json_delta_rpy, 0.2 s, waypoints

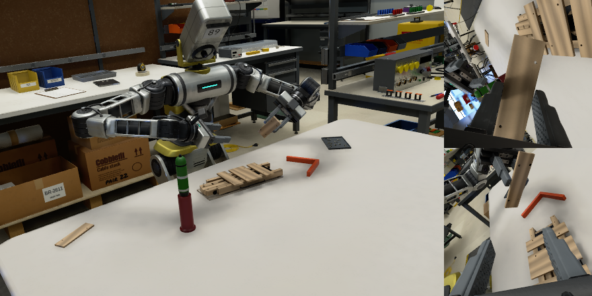R 371 -158 979, 1 96 -29, 90 -14 -42, 56. L 404 42 966, -11 -86 -50, 62 34 -71, 34. Base. Camera 1396 -961 1398, -74 58 -34, 63 77 -7

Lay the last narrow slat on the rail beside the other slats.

{"right": {"position": {"x": -22.4, "y": -41.1, "z": -16.7}, "rotation": {"roll": -7.0, "pitch": -6.5, "yaw": 1.9}}, "left": {"position": {"x": -2.1, "y": 1.3, "z": -16.5}, "rotation": {"roll": 8.1, "pitch": 2.8, "yaw": 2.7}, "grip": 0.00}, "base": {"forward": -0.2, "left": 0.0, "turn_left": 0.0}}
